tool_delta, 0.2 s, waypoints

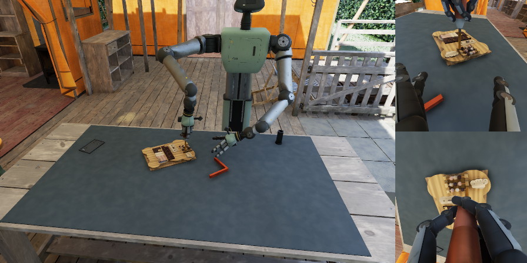R -83 828 1346, -16 98 10, 34 15 -93, 26, tips 0 -13 143, 23 -8 143, 0 31 147, -23 -2 145. L 103 900 1333, -90 42 9, 10 0 100, 126, tips 0 76 145, 23 -102 130, 0 -74 147, -23 -102 129. Base. Camera 987, 0 52 86, 100 0 0

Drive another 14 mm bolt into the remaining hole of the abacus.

R500494499495500501485t500522488i500498499m500467488r500497499 L500501500500500500500t500500500i500499498 B500500500
